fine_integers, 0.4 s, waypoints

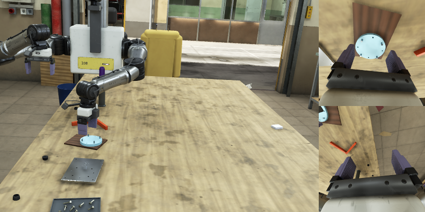R 539 -188 281, 0 0 -100, -1 -100 0, 94. L 677 44 68, 0 0 -100, -95 31 0, 82. Base. Camera 2062 263 633, -95 6 -31, 4 100 6
53943,-18797,28088,31397,-101,-31,9400,67726,4410,6800,18433,-25404,34,8200,0,0,0

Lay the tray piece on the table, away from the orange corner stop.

53934,-18802,28088,31397,-101,-32,9400,67689,4213,3035,18484,-25469,99,7402,0,0,0
